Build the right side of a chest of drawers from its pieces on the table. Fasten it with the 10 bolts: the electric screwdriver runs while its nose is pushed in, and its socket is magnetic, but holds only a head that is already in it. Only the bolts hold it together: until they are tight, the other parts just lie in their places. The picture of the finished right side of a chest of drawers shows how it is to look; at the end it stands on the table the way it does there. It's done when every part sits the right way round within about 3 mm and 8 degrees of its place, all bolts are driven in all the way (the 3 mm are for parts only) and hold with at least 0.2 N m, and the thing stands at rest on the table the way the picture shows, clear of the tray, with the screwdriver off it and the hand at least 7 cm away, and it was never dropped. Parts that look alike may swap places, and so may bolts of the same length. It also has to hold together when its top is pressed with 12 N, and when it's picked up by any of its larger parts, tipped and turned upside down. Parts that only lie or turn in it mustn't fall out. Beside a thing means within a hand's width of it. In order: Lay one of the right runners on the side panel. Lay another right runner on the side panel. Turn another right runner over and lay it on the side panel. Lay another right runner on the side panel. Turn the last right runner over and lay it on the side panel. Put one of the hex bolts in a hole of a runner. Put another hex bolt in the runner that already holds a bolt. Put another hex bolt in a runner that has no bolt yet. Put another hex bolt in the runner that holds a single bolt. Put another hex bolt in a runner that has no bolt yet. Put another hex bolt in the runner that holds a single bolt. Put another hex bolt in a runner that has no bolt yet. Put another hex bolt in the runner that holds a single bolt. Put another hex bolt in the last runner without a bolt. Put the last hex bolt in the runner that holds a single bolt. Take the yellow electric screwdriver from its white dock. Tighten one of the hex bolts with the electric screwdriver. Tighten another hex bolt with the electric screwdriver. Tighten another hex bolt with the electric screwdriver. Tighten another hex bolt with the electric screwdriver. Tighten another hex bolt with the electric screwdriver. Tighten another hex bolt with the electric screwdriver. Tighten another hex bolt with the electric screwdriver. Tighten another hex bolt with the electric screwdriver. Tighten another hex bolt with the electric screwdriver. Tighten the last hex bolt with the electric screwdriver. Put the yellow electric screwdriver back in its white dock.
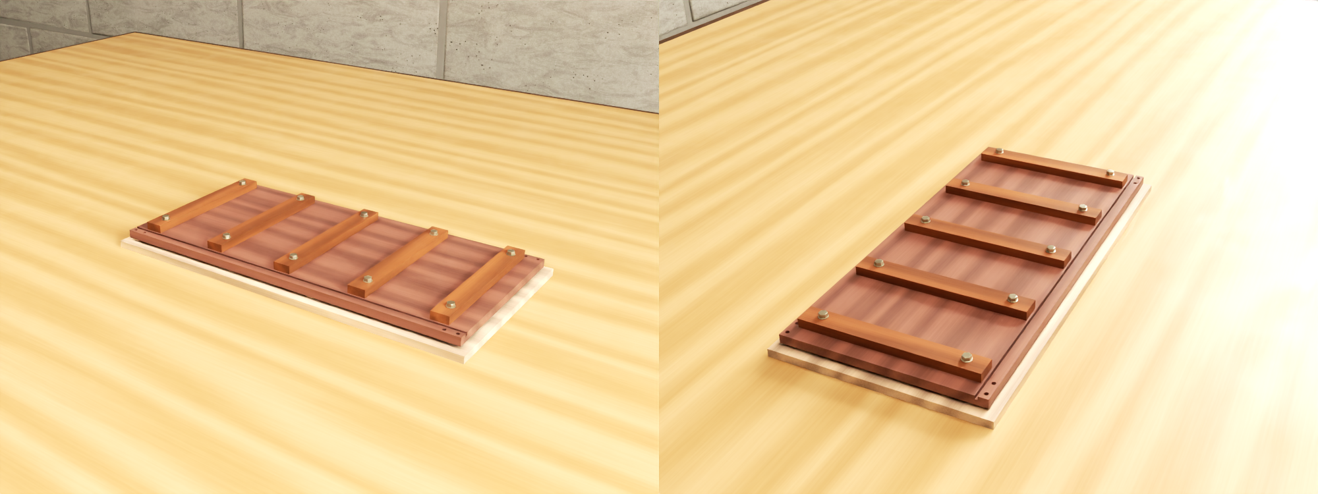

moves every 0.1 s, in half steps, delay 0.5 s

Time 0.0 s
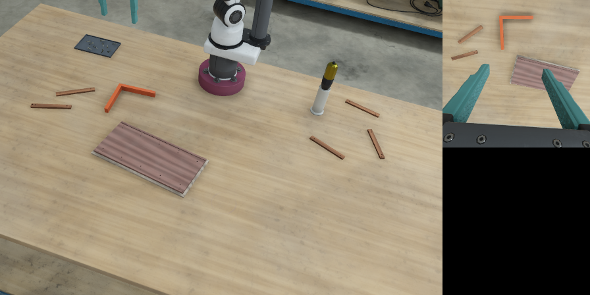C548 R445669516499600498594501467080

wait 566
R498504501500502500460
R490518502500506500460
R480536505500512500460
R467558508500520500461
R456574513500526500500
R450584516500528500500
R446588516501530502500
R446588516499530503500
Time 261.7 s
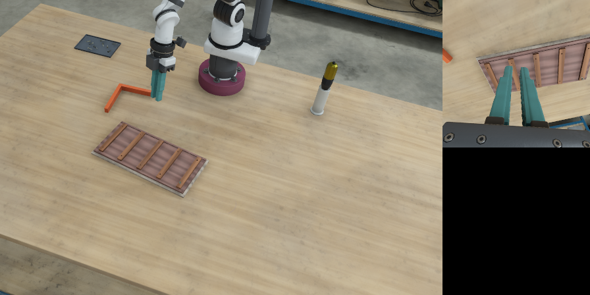C548 R467721497489598481571494429011

R436526597518500487500
R439526593520498487500
R442526592521498488500
R446526594523498488500
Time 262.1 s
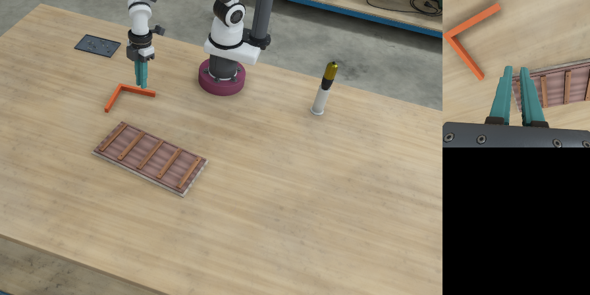C548 R454726516498600491571495430011

R445524597522496486500
R447524598524496485500
R450524599524496485500
R451526601528496483500
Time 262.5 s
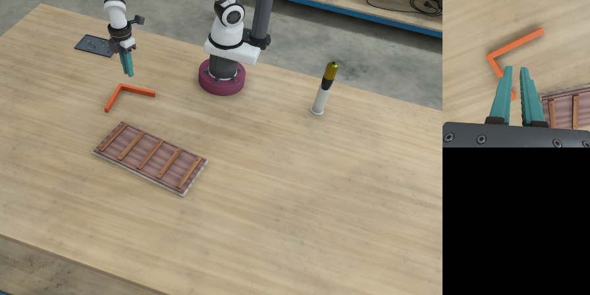C548 R442731535508600502571496430011

R454528602529494482500
R456530603531494482500
R457530605531492482500
R458528602531492482500
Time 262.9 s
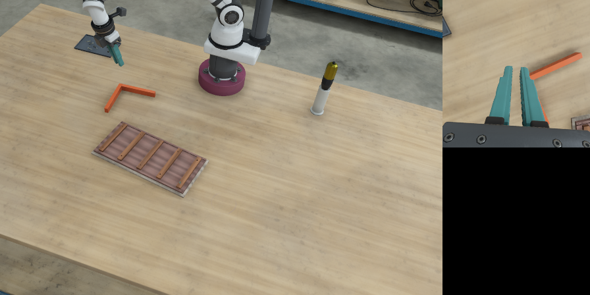C548 R431736555519597517573497432011

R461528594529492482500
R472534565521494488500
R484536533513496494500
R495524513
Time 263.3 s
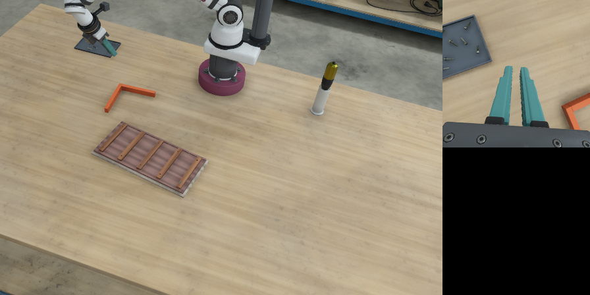C548 R422742576532588536575499434011

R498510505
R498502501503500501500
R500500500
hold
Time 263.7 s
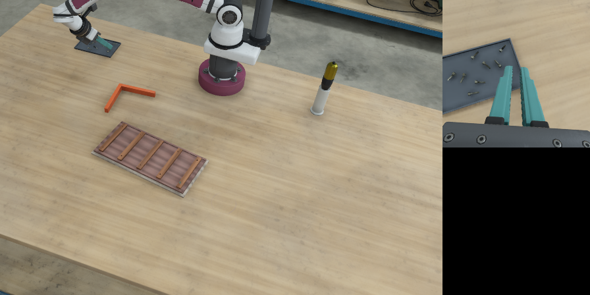C548 R416749590539578549578501437011

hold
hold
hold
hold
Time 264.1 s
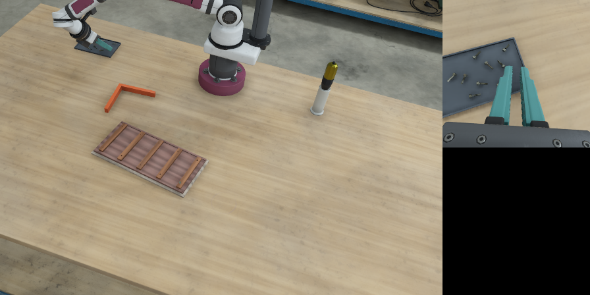C548 R416750590538578550578502437011

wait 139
R499490498498508501500
R499476498495520504500
R497472499493538508500
R496480500490554511500
R495492502490566513500
R495498502491570515500
R496500500492570517500
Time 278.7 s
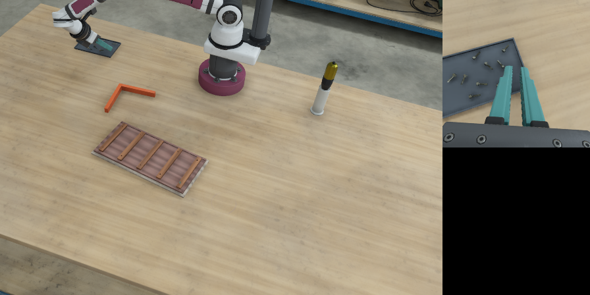C548 R416748590540578548575502434011

R496502500495570518500
R494502501497570519500
R494500501500570520500
R493500499502570519500
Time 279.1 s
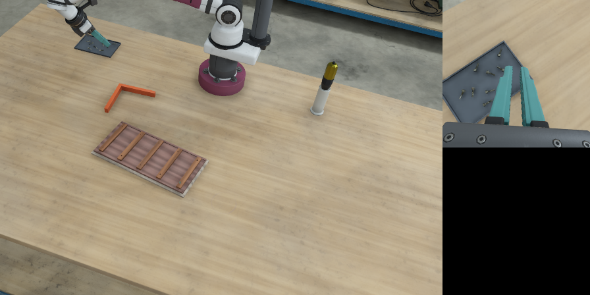C548 R415745590547585525543503410011

R493500499504568518500
R493500499507568516500
R493500499509570516500
R493500499511570515500
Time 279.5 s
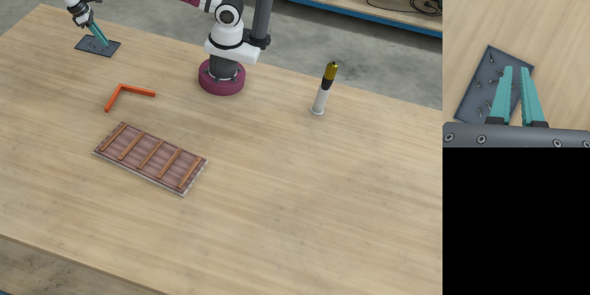C548 R414745591540592497487502401011

R493500499511570515500
R493500499514570511500
R494500501516570511500
R494500501517570508500
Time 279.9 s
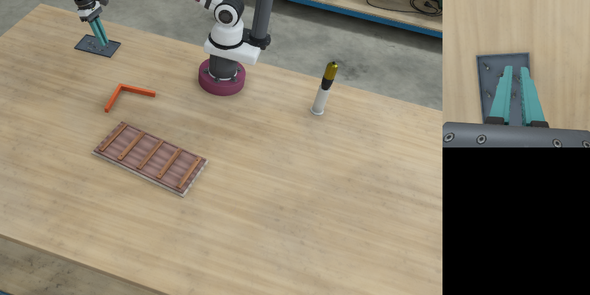C548 R413745591526596487447503416011

R496500500518570505500
R495500498519568503500
R493500499518568501500
R493500499517570499500
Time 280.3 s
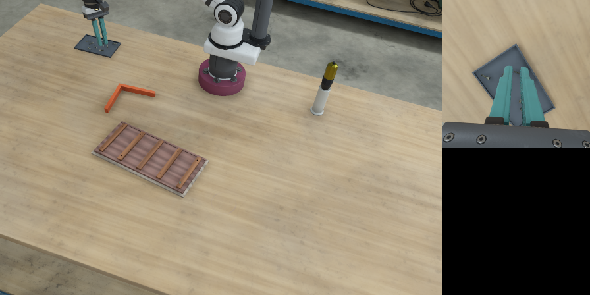C548 R412745591510599487412503453011

R493502499518570496500
R493502499517570494500
R494502501516570493500
R494502501516570491500
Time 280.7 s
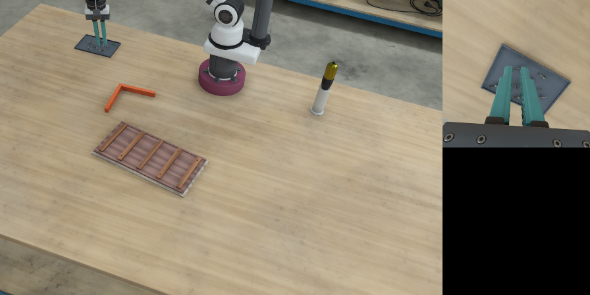C548 R412745590502600499400502507011

R496504500515568489500
R496514500511556491500
R498528501507536492500
R498528501503518497500
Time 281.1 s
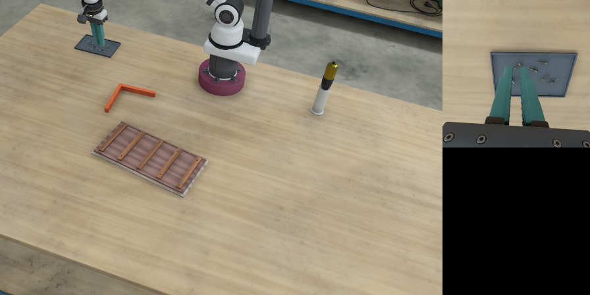C548 R411745590507599509413502549011

hold
R500504500
hold
hold
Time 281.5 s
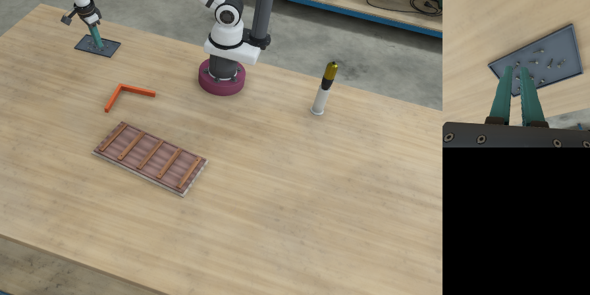C548 R411747589519597512442501582011

hold
hold
hold
hold
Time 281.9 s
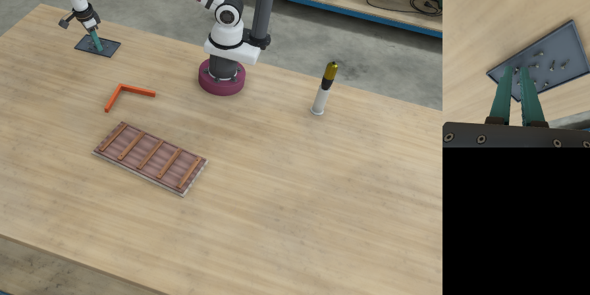C548 R411750589521597512446501584011

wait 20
R500500500500506500500
R498502501500514500500
R499506503500520500500
R499508503500524500500
R498510501500522500500
R498514501
R498512501500504500500
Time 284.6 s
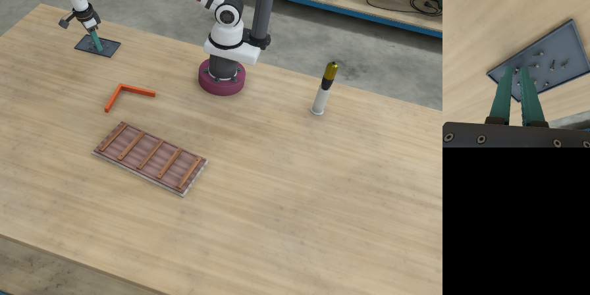C548 R410750589521597511450501587011

R500510500500502500488
hold
hold
hold
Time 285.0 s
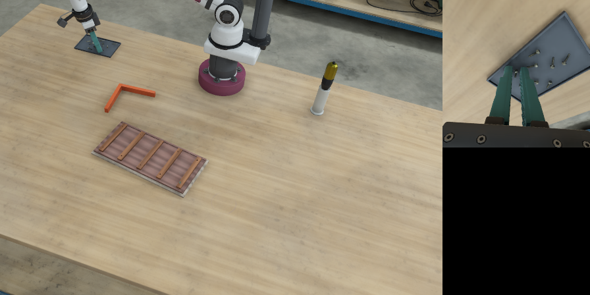C548 R410752589523597508462501593012

R502508499
hold
hold
hold
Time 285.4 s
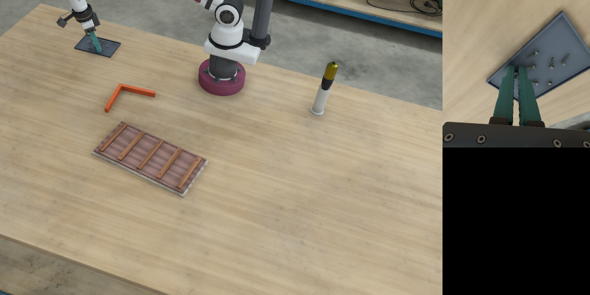C548 R410752590523597508463501593006

hold
hold
hold
hold
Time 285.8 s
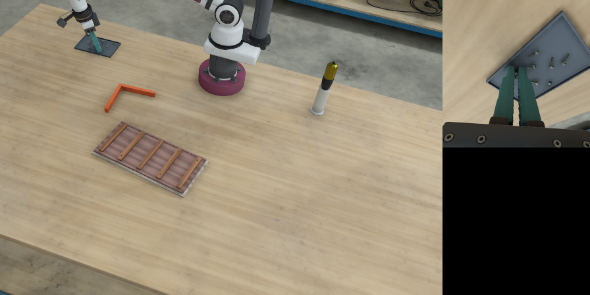C548 R410752590523597508463501593006

hold
hold
hold
hold
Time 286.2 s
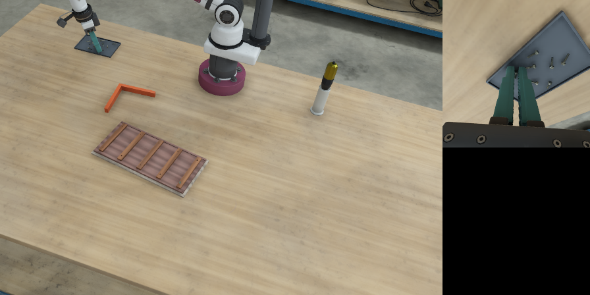C548 R410752590523597508463501593005

hold
hold
hold
hold
hold
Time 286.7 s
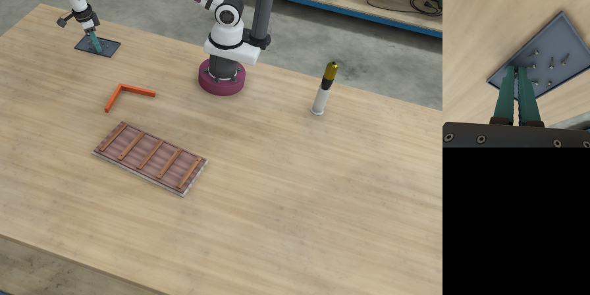C548 R410752590523597508463501593005

hold
R502508499500498500515
R502508499500498500506
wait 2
R502502499500500500500
R502494499
R502488499
hold
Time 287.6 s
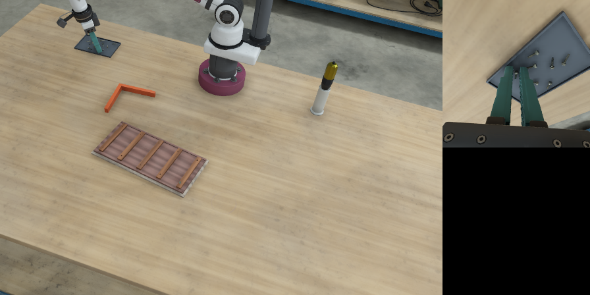C548 R410752589523597508463501593010

hold
hold
hold
hold
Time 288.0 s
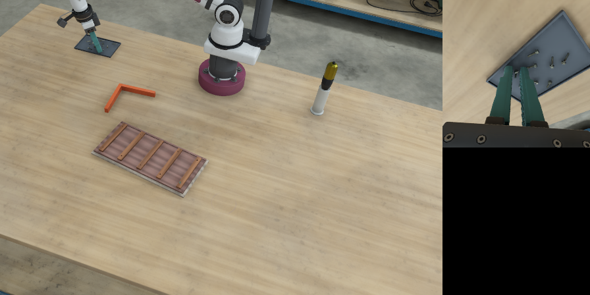C548 R410751589523597509463500593011

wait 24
R499506498500502500500
R499512498
R499512498500502500500
R500508500
R500508500500502500489
hold
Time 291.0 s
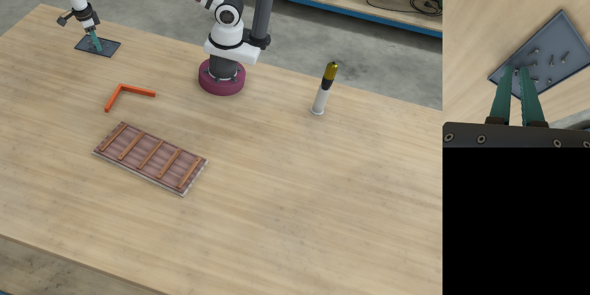C548 R410751589523597508463501593011

hold
hold
hold
hold
